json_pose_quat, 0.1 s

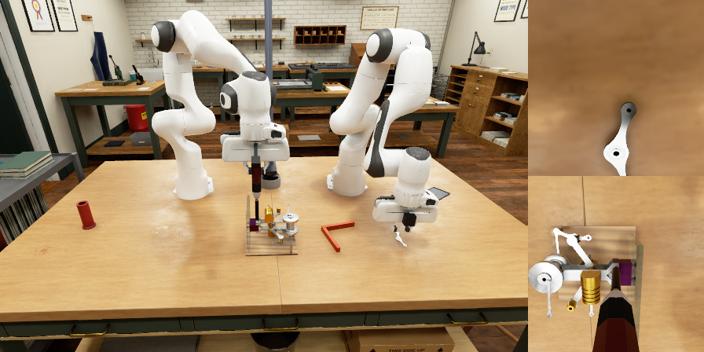R 451 -62 287, 0 -1 -100, 0 -100 1, 28. L 448 434 52, 0 0 -100, 8 100 0, 34. Camera 1300 -54 674, -90 2 -43, 2 100 -1
{"right": {"position": [0.451, -0.062, 0.287], "rotation": [0.003, 1.000, -0.001, 0.001], "gripper": 0.028}, "left": {"position": [0.448, 0.434, 0.052], "rotation": [0.000, -0.039, -0.999, -0.001], "gripper": 0.034}}

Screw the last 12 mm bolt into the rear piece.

{"right": {"position": [0.451, -0.062, 0.284], "gripper": 0.000}}
